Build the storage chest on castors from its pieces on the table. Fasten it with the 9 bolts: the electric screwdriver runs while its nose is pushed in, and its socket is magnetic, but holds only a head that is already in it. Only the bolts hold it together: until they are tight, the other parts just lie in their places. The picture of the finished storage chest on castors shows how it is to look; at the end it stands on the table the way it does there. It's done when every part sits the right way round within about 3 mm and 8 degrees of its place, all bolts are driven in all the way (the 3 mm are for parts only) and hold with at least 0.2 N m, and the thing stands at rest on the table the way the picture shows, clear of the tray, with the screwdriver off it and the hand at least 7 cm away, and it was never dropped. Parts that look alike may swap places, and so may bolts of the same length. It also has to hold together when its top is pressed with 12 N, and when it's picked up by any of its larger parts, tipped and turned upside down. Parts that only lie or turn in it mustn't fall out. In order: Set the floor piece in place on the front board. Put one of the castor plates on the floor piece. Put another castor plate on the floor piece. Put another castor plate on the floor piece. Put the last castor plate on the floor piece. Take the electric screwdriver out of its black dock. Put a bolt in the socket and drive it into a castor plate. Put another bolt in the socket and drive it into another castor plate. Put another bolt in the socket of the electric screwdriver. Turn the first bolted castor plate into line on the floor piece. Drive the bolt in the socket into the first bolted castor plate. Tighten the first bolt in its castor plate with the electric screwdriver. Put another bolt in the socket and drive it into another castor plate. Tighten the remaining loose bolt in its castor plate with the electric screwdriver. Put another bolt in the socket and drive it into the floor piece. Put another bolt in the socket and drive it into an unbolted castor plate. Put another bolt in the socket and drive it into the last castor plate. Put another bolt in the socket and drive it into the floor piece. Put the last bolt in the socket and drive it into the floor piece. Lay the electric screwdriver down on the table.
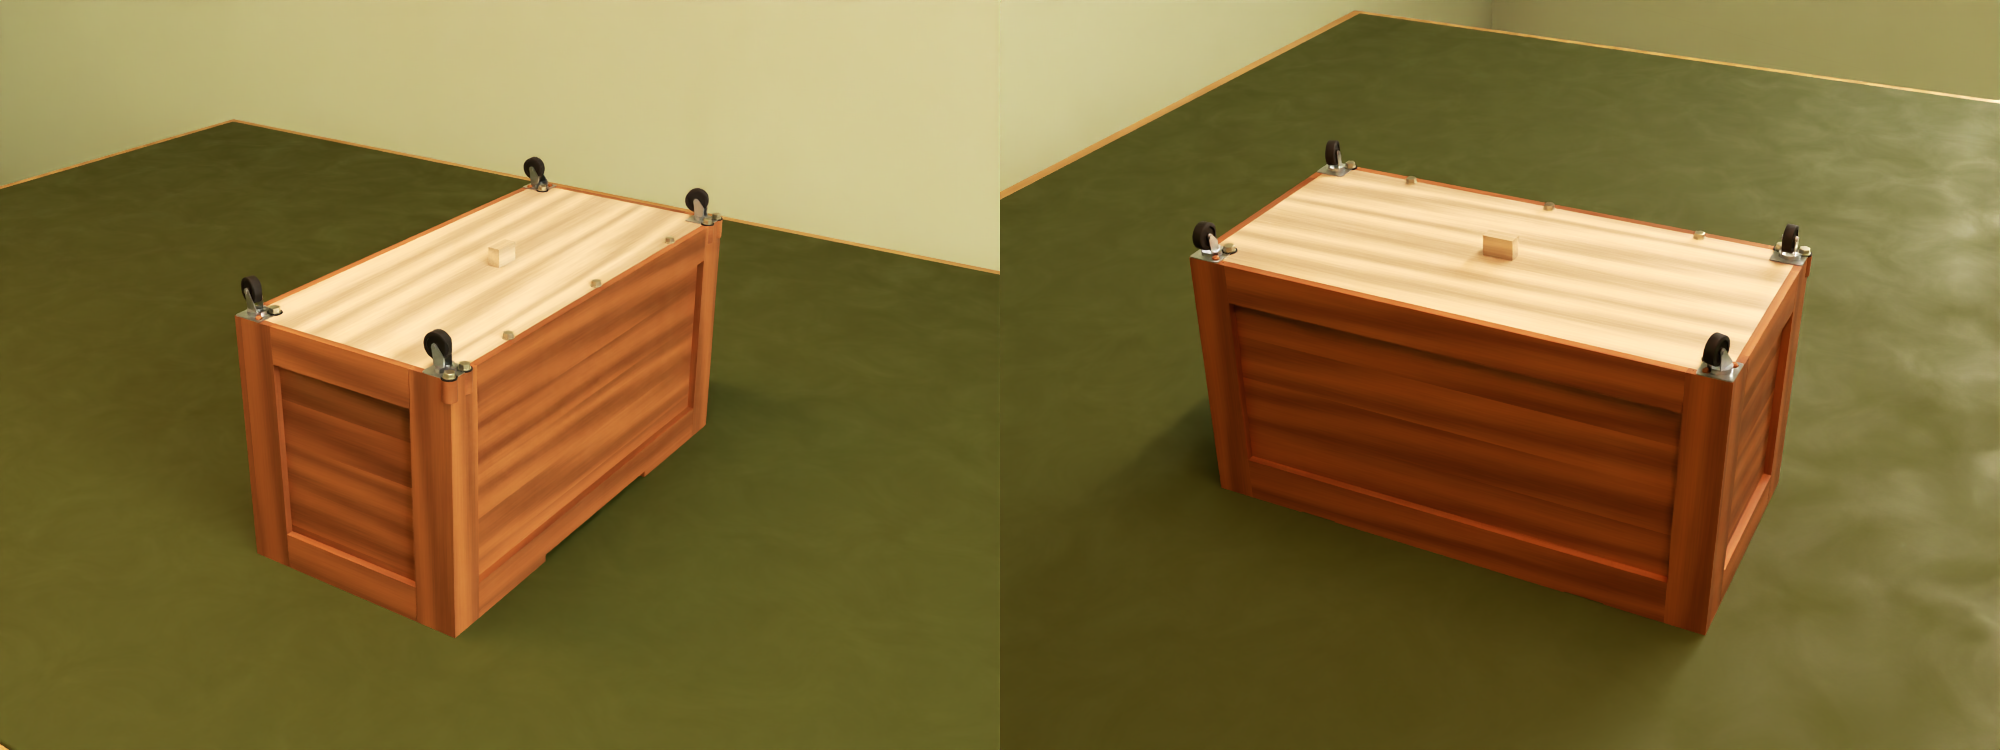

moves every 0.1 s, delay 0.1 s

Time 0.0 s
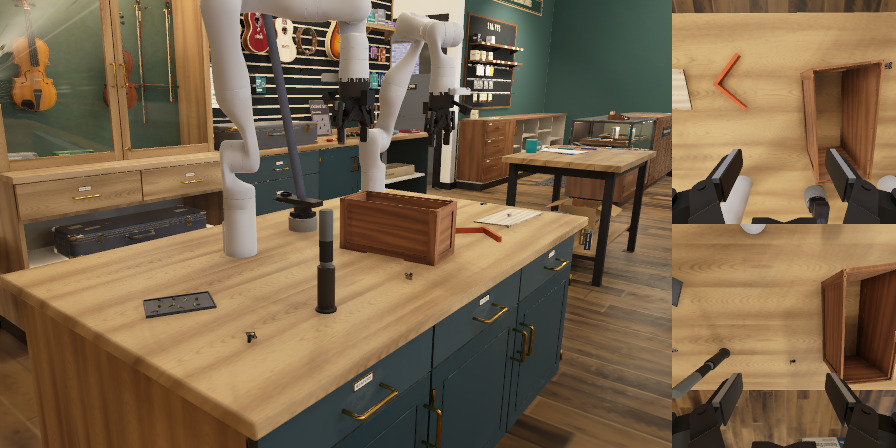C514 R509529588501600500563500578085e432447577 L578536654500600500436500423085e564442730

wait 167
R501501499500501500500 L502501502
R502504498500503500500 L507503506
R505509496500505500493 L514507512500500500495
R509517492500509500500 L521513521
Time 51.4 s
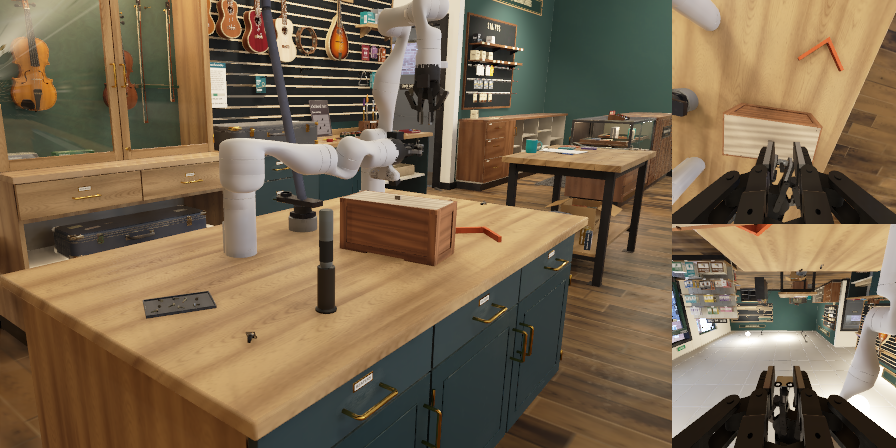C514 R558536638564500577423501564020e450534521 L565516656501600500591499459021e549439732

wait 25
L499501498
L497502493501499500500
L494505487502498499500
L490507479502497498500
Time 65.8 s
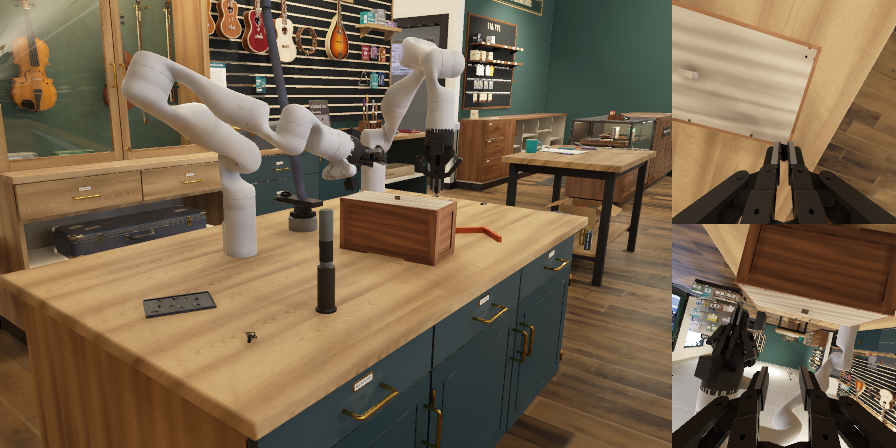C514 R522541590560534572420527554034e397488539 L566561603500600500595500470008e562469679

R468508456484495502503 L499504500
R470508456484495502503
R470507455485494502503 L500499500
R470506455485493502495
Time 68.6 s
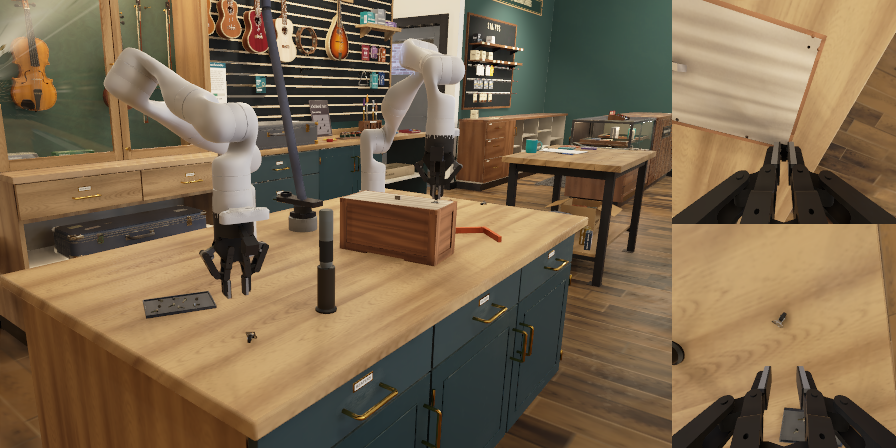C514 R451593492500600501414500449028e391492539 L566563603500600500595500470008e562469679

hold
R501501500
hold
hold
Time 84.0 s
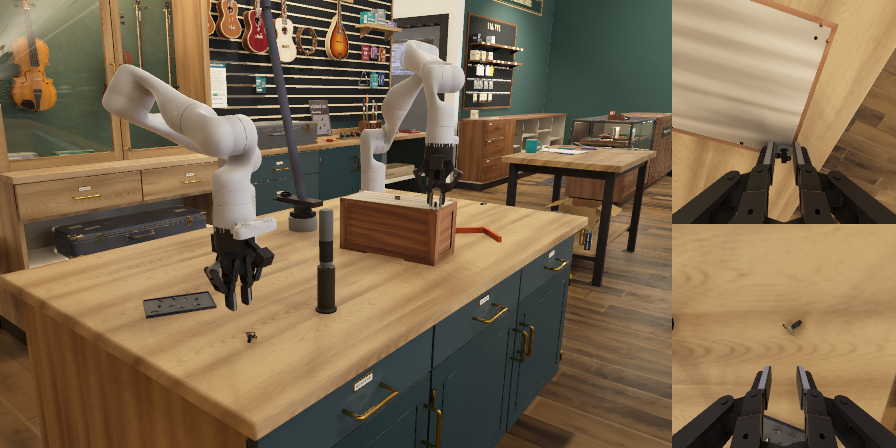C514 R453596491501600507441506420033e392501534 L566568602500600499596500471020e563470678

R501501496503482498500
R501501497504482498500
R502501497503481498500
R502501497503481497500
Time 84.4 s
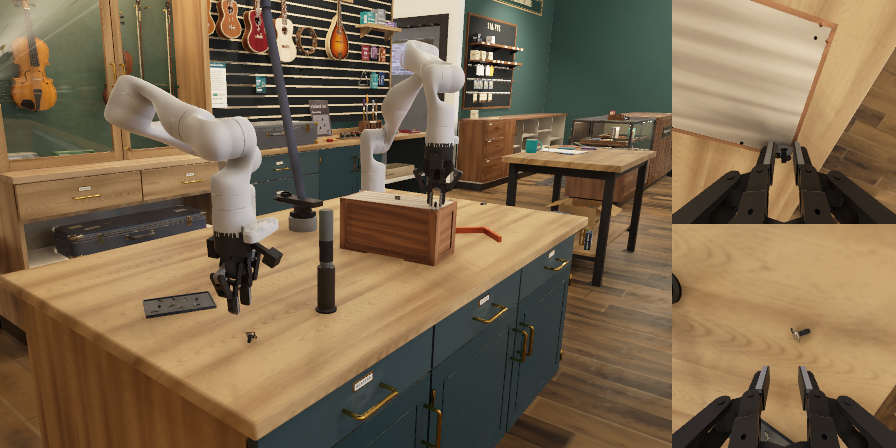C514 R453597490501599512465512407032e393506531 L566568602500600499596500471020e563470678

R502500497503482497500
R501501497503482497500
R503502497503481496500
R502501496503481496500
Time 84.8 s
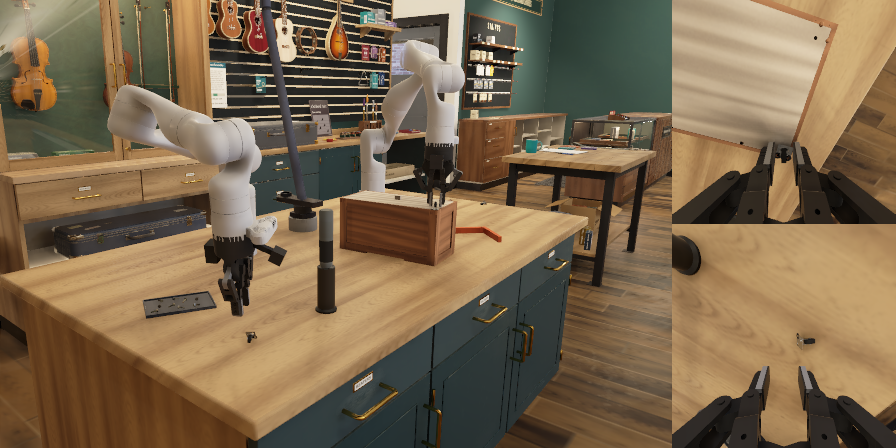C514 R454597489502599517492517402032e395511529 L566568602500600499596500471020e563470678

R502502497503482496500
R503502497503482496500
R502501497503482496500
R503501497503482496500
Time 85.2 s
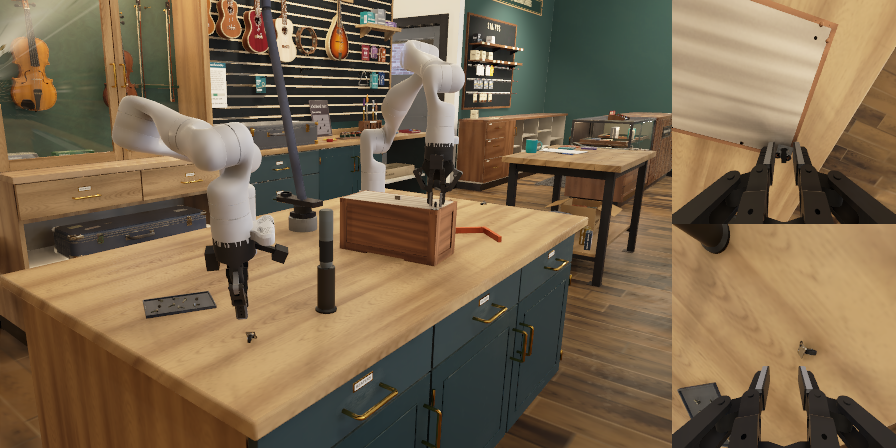C514 R454598487503598521520520404032e398515526 L566568602500600499596500471020e563470678

R502502497503482496504
R502501496503482495500
R503502497503482495500
R502502497503482495497
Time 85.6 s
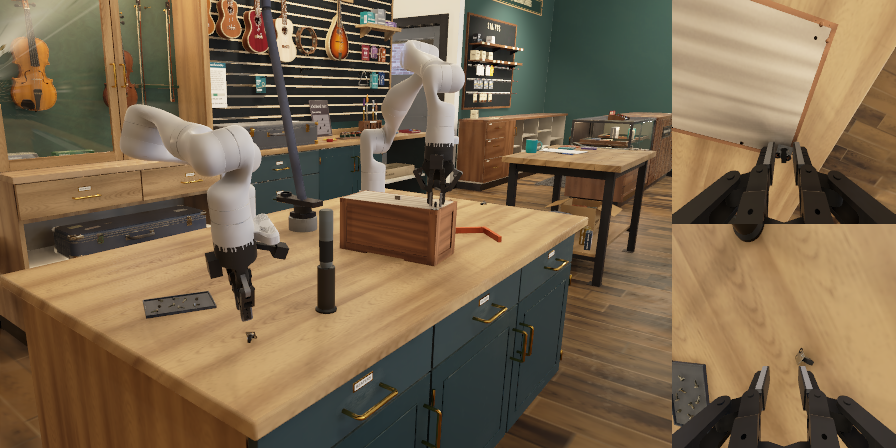C514 R455598486503596527546522414036e402520524 L566568602500600499596500471020e563470678

R503501497503482494500
R501501497503482494500
R501501497502482494500
R503501497502482494500
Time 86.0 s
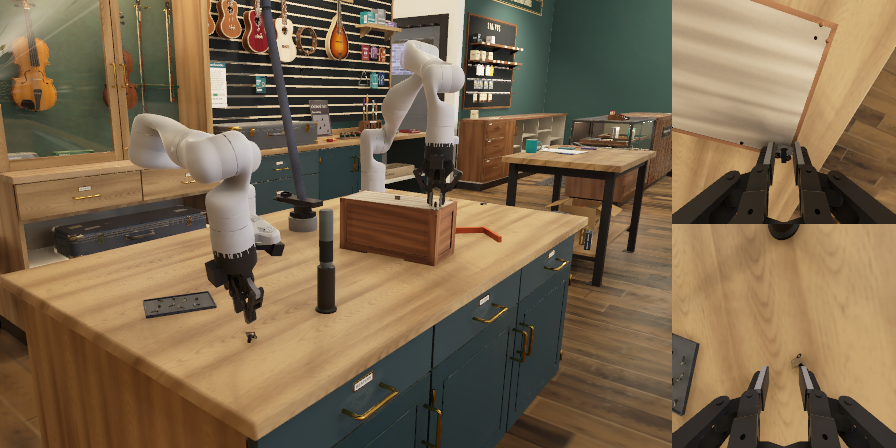C514 R456599485504595531569520430034e407523522 L566568602500600499596500471020e563470678

R501502496503483494500
R501502497503483493500
R502501497503482493505
R502501496502482493500
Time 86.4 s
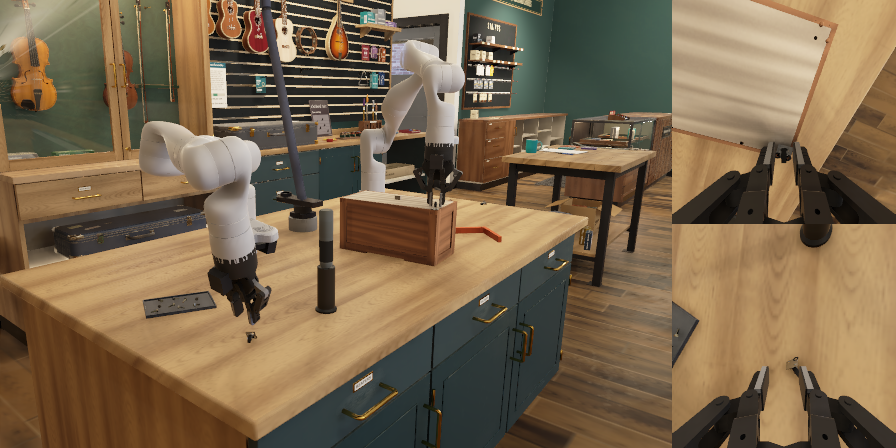C514 R456599483505593536586514451034e413527521 L566568602500600499596500471020e563470678

R503502497502483493500
R501503497502483492500
R502504498503483492500
R502508500502486493497
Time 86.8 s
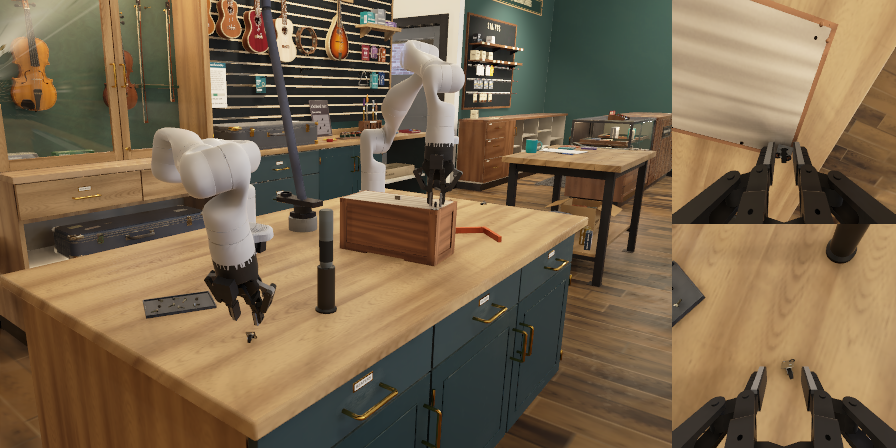C514 R457600482506591540597505475039e420530519 L566568602500600499596500471020e563470678

R503511503502489495500
R501511504501494498500
R502508504500497499500
hold
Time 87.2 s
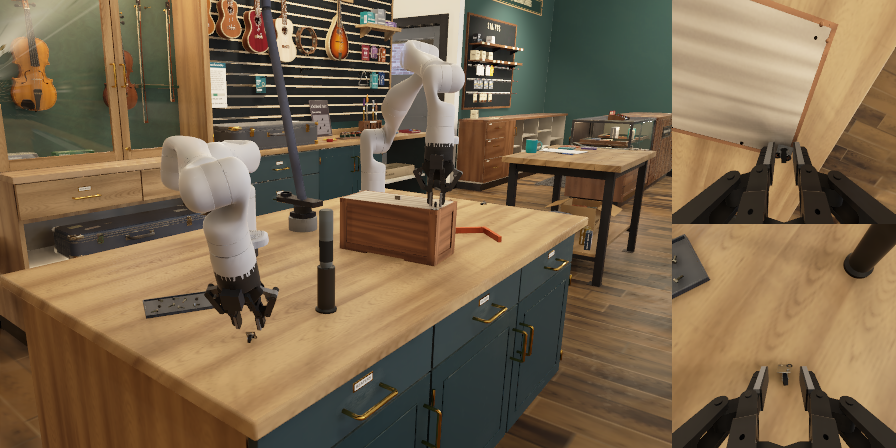C514 R458604483505590543599499489036e421533519 L566568602500600499596500471020e563470678

R500502501
hold
hold
hold
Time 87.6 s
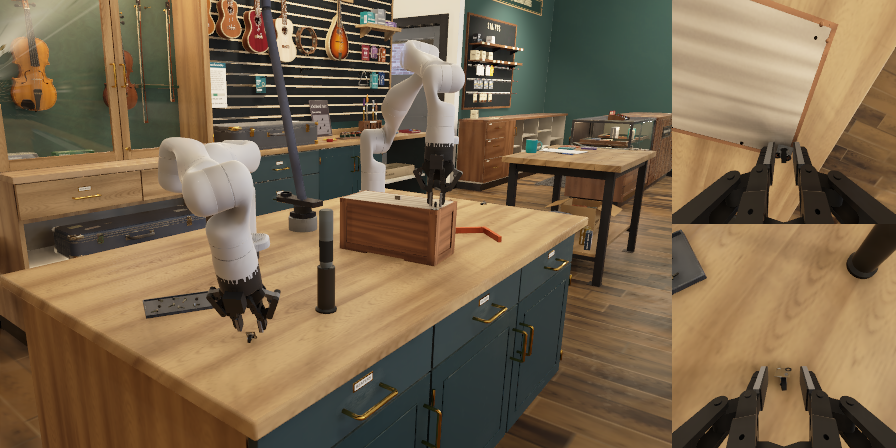C514 R458605483506590543599499489036e420533519 L566568602500600499596500471020e563470678

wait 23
R500501500
R500504502
R500508504500499500500
R499509505
R499507504500499500500
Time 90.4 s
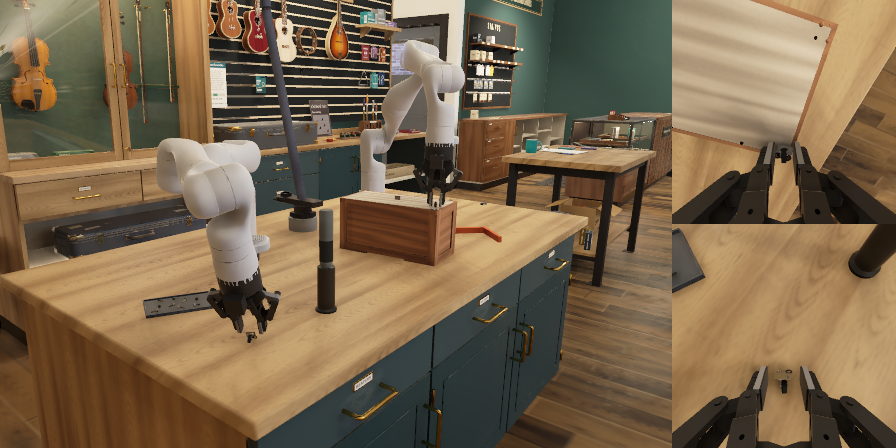C514 R458607484505590543599499490036e418535519 L566568602500600499596500471020e563470678

R500506504
R501505503
hold
hold
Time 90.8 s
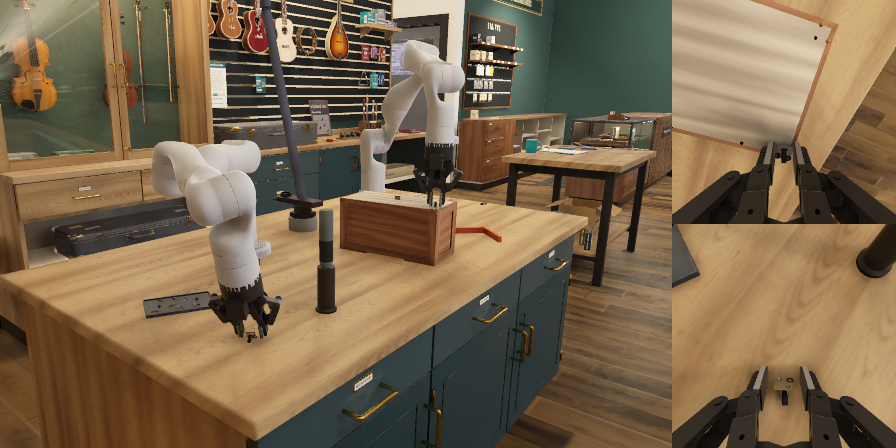C514 R458609486505590543600499491036e416536519 L566568602500600499596500471020e563470678

R499500500500500500464
hold
hold
hold
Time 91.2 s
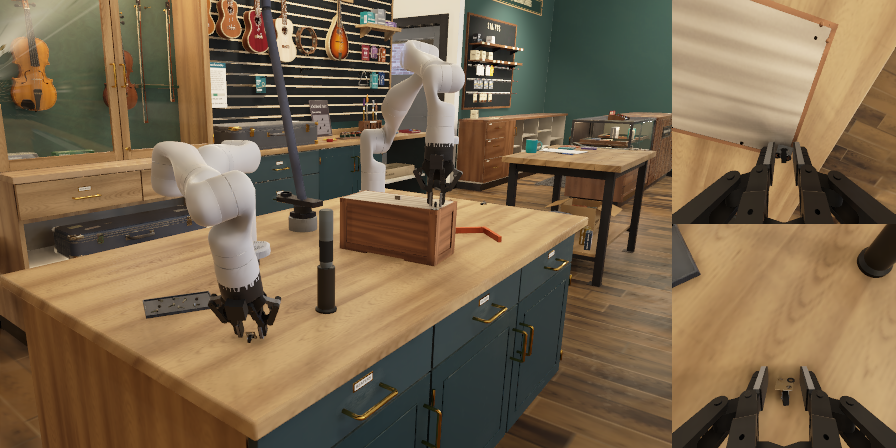C514 R457609486504590543600500490019e416535519 L566568602500600499596500471020e563470678

hold
hold
hold
hold
hold
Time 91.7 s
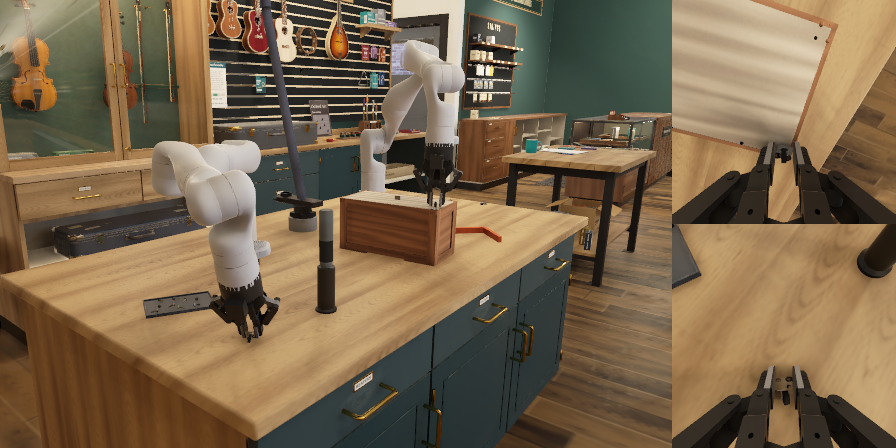C514 R458609486505590543600499491019e416535519 L566568602500600499596500471020e563470678

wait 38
R501499501 L500497501
R501492501 L500491501
R501481503500501501500 L499483501500498500500
R502467507501504501500 L498475502500494500500
R503464515503507502500e490475504 L497474504500489500500
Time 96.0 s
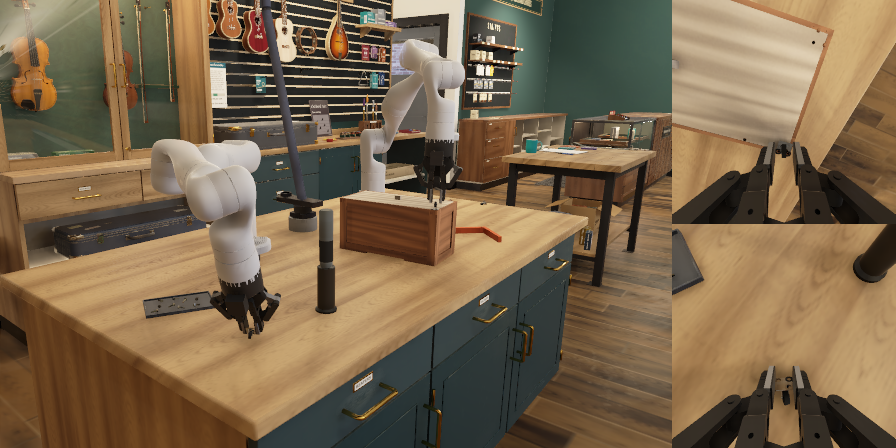C514 R458604487505590543599500489019e415531520 L566563603500600499596500473020e562469680

R502467525505511504500e483469507 L496478505500485500500
R501471532506515505500e479464510 L496486506501483500500
R501472536507517505500e479459513 L495488505501483500500
R502472538508517505500e483458515 L496489505500482500500
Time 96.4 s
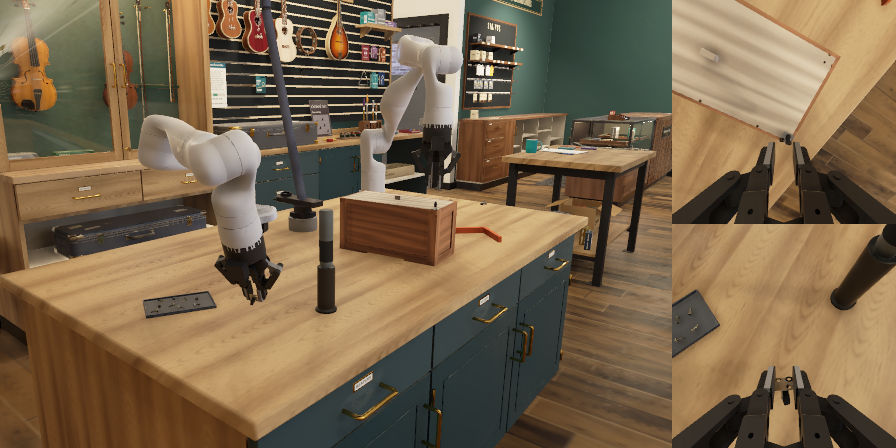C514 R459590498507588547596507472019e407516524 L564555605500600499600500494020e559465682

R503473538508517506500 L495490505500481500500
R503474537508517506500 L495490505500481500500
R504475536509517507500e485477513 L495490505501481500500
R505476537509517507500 L495490505501481500500
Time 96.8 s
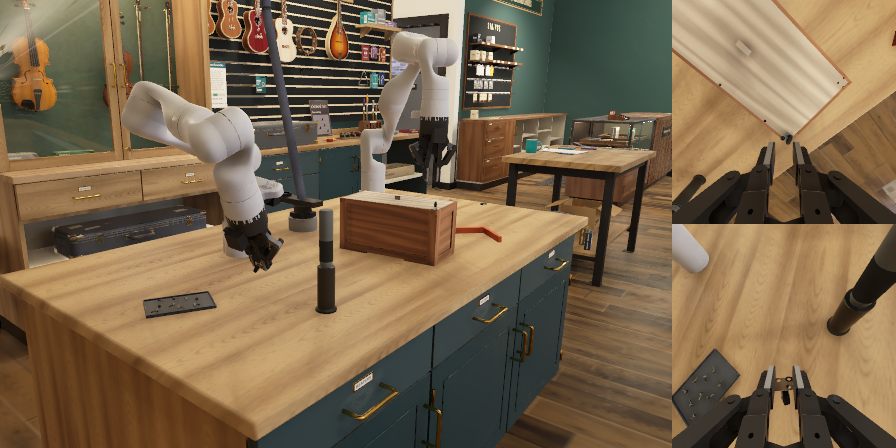C514 R461579514512583554585519451019e400503530 L562551607500600499598500522020e556462684

R508477537509516507500 L496489505500481500500
R509477536509516508500 L496489505500481500500
R512480535510516508500 L496490506500481500500
R513482532510516508500e499481511 L494490506500481500500
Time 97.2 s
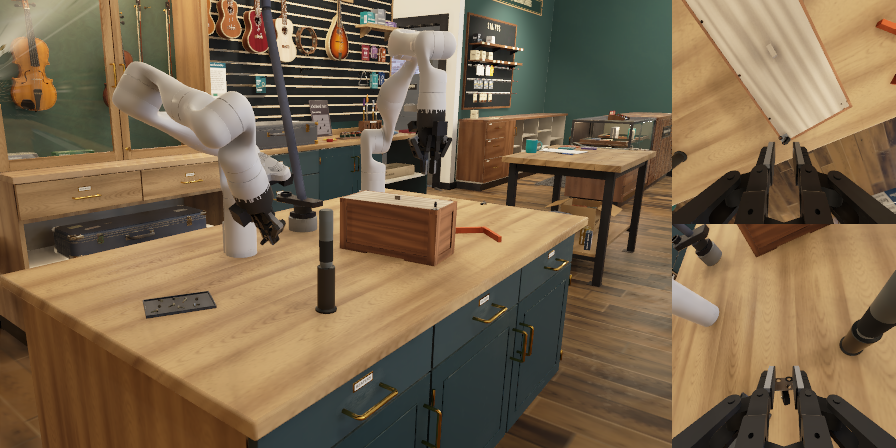C514 R464570529516578561569536437019e397494536 L560546608500600500588500548020e553460687

R513484531510515508500 L495489506500481500500
R513484530509515509500 L495491506501481500500
R513486529510515510500 L496490506501481500500
R515487528510514510500 L495489506500481500500
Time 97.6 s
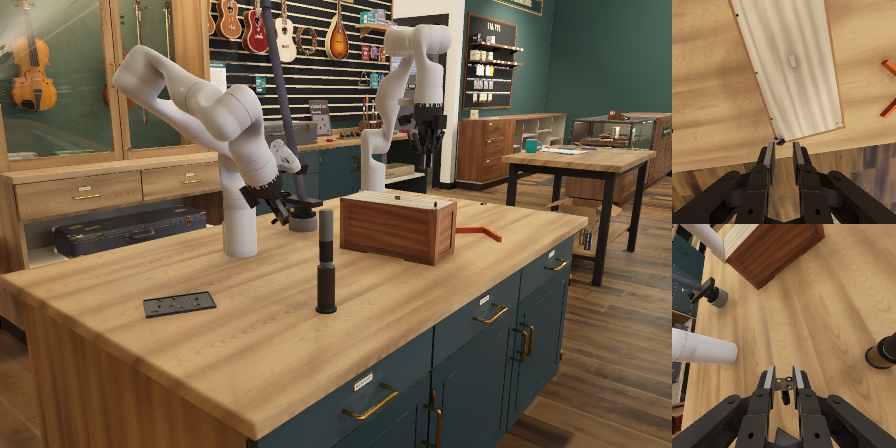C514 R470563542520572567548552429019e397486540 L558542610500600500571500571020e549457689

R517487528510514510500e507485508 L495491506500481500500
R519488528510514510500 L495492506500481500500
R520489528510513510500 L495491506501481500500
R521490528511513510500e511487506 L495490506501481500500
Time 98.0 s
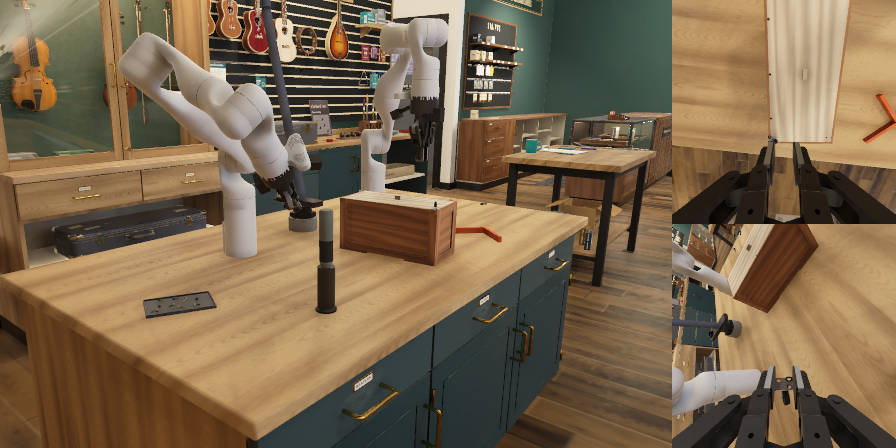C514 R477558554524565572524568431019e400481543 L556538613500600500548500588020e546455692

R522491527511513510500 L495490505500481500500
R522491526511512511500 L495489505500481499500
R523492526511512511500 L495490505501481500500
R523492525510512512500 L495490505500481500500
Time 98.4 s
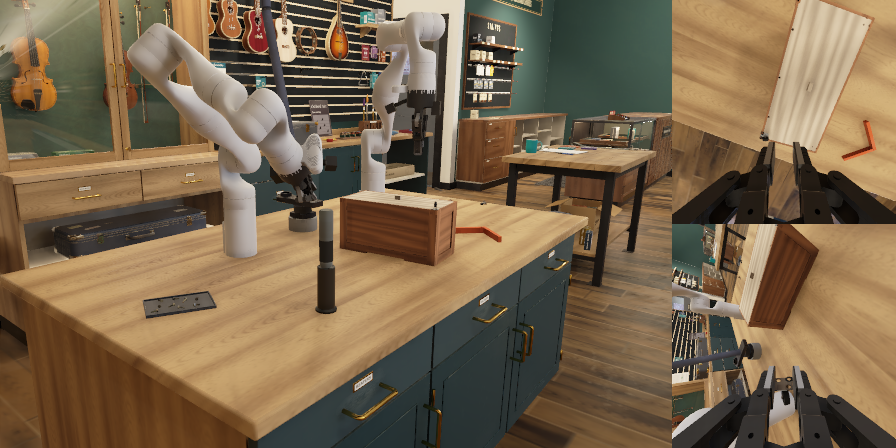C514 R487554565527557578501581441019e406476544 L554534615500600500522500598020e544453694

R522492524511511512500e515490504 L496490506500481500500
R522492525511510512500 L495490506500481500500
R523494525511510512500 L497490506501481500500
R525495525511511512500e517495501 L496489506500481500504
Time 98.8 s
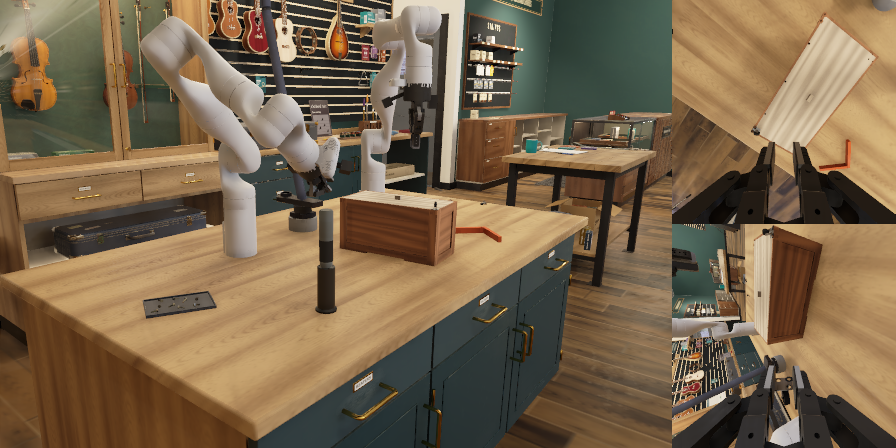C514 R496551576530550582477587456019e413473545 L553529617500600500493500600020e541452696

R526495525512510512500 L495490506500481500500
R526494524512509512500 L495491506500481500500
R524494523512509513500e520497500 L494491506501481500500
R523493523512509513500 L495491506501481500500
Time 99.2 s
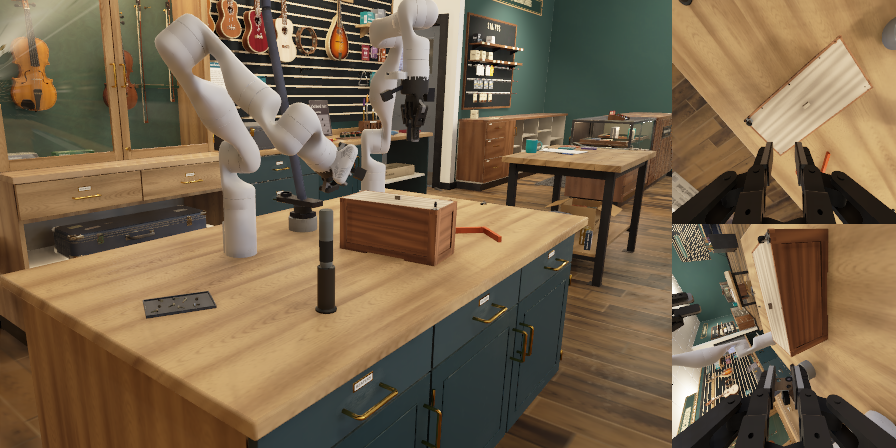C514 R507548586533541585456587475019e421472545 L551525619500600500466500594024e538450699

R523493523512508513500 L496489506500481500497
R524494523512508513500 L495490505500481500500
R524494524512507513500e521500500 L495489506500482500500
R524494524512507513500 L496491506501482500500
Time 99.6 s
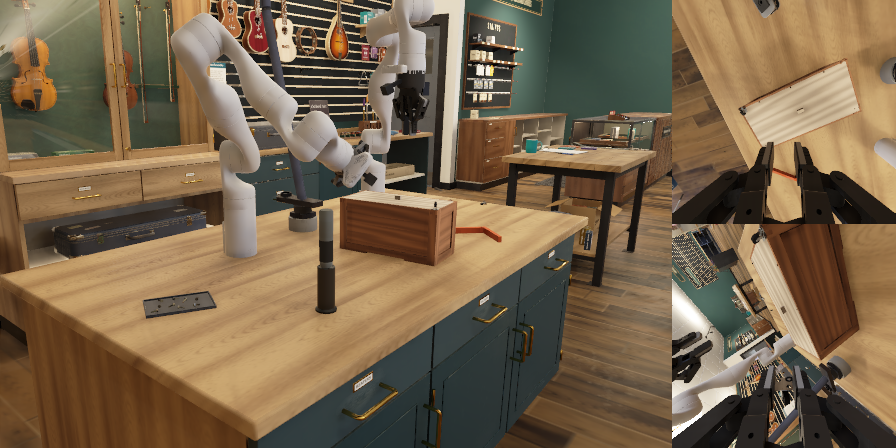C514 R517546596536532588438579496019e430472545 L549521622500600500441500581021e536449701

R525494525513506514500 L496492505500484500500
R526495524513506514500e523503499 L496494504500487500500
R525495524513506514500 L498494503500490500500
R525494523512506514500 L497495502500493500500
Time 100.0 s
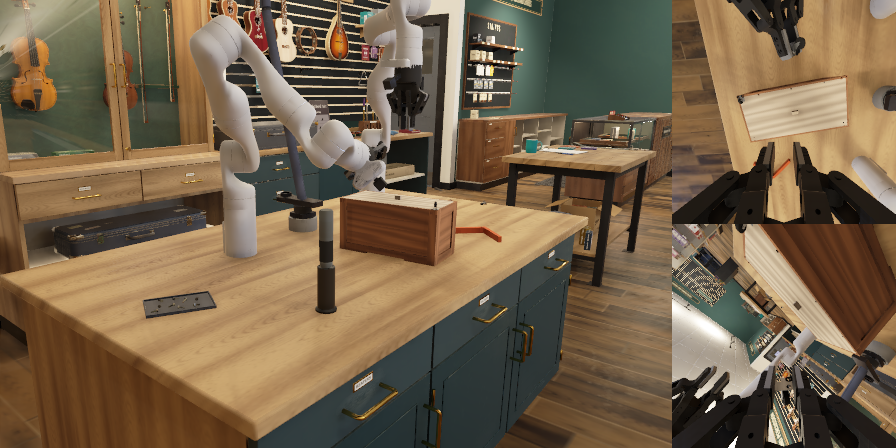C514 R528544606538523590424563515019e440473544 L548518624500600500425500566021e535448702

R525494523513505514500
R525493523513504514500e525506500
R525494522513504514500
R526494522513504514500
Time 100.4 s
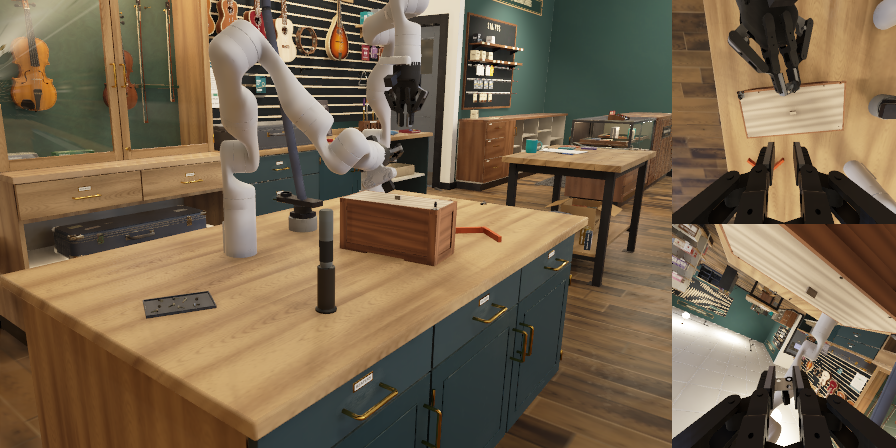C514 R539541616539514591414541530019e450476544 L548517624500600500422500563021e534448703

R525494523513503514500e525510500
R524494525513503513500
R524494525513502513500e526510502
R523496525512502512500
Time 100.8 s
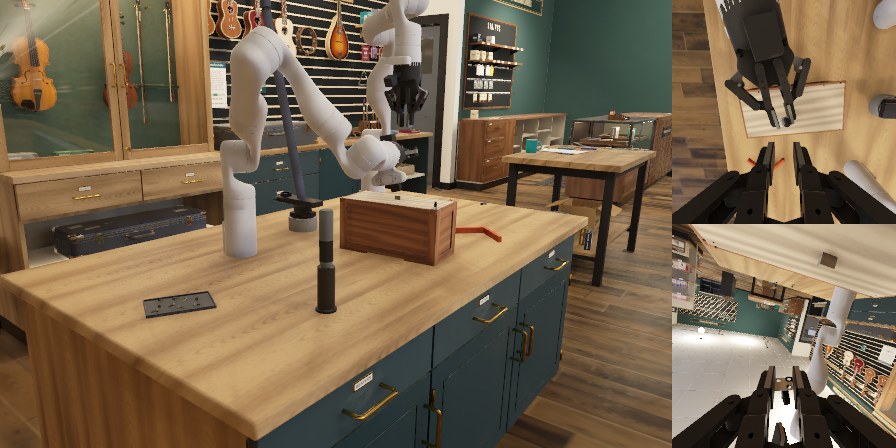C514 R549539626541505591410517540019e461480544 L548517624500600500422500563021e534448703

R520497525509501509500
R515498523506501506500e518506504
R510498518
R505499512
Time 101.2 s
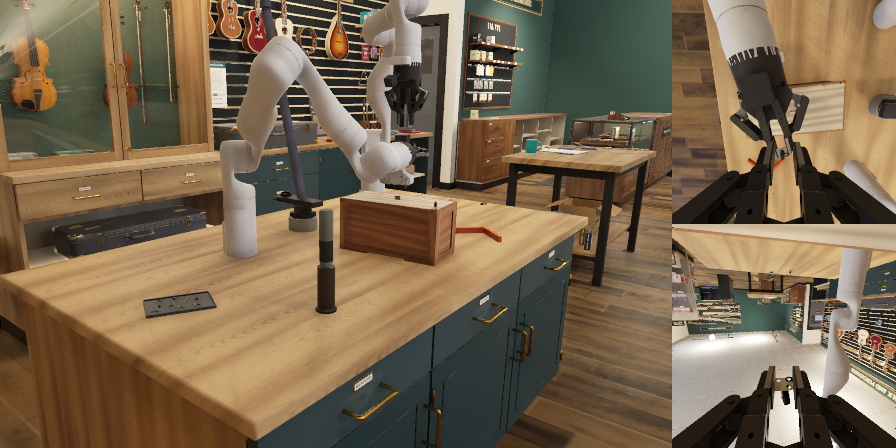C514 R557538636541499591409501541019e469483546 L548517624500600500422500563021e534448702

R502500506
hold
hold
hold
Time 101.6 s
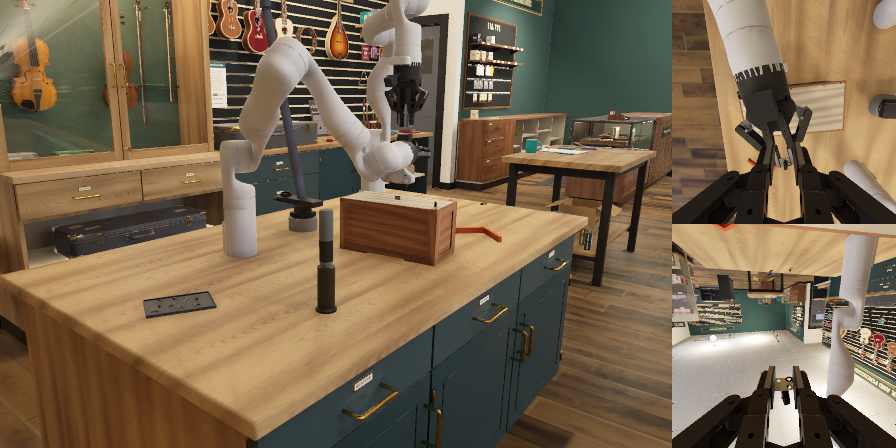C514 R558538638542500591409501542019e470483546 L548517624500600500422500563021e534448703

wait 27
L501500501
L505502505
L509504510499501500500
L513507518498502499500
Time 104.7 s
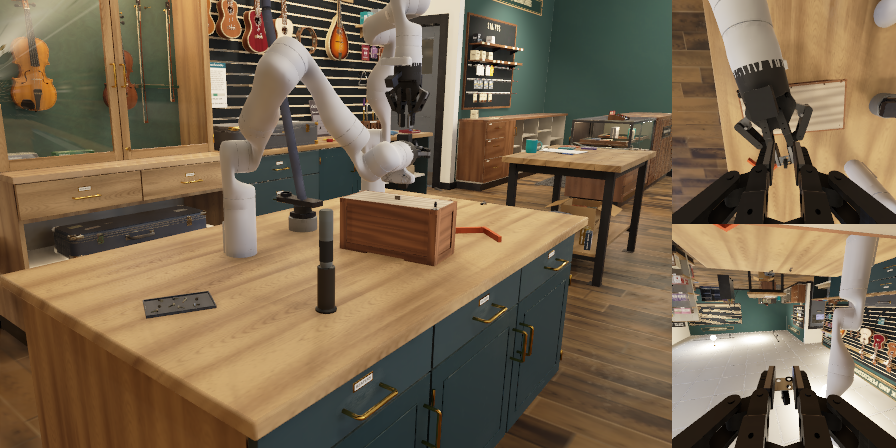C514 R558538638542500591409501542019e470483546 L550518626500600500422500563021e535447705

L515509523497502499500
L516510524497502498500
L514510520498502498500
L508510511
